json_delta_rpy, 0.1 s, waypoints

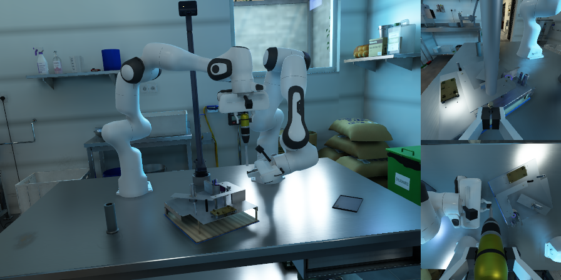R 419 168 394, 5 1 -100, 0 -100 -1, 35. L 422 182 165, -9 -97 -23, -100 9 0, 3. Camera 1630 -83 572, -98 9 -20, 10 99 -6

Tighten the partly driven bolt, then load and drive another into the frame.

{"right": {"position": {"x": 0.0, "y": 0.0, "z": -1.0}, "rotation": {"roll": 0.1, "pitch": 0.6, "yaw": -0.1}, "grip": 0.31}, "left": {"position": {"x": 0.0, "y": -0.1, "z": -0.2}, "grip": 0.07}}
